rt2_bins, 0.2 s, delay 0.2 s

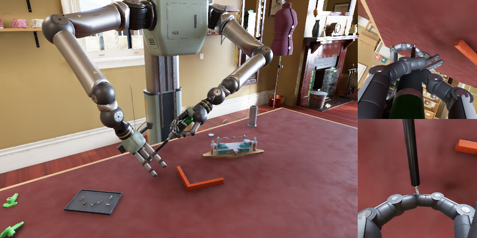R 394 -356 801, 0 50 -87, 100 0 0, 0, tips 0 -7 128, 23 92 137, 0 4 129, -23 92 137. L 399 -220 880, 3 -86 -51, 91 23 -34, 22, tips 0 12 145, 23 3 140, 0 -28 148, -23 3 140. Base. Camera 1121 -671 1256, -79 50 -35, 54 84 -2

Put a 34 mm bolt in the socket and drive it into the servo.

0 128 128 128 128 128 128 255 128 128 128 128 126 129 128 126 127 128 128 128 129 129 130 129 103 114 239 128 128 128 128 128 128 128 128 128 128 128 128 128 128 128
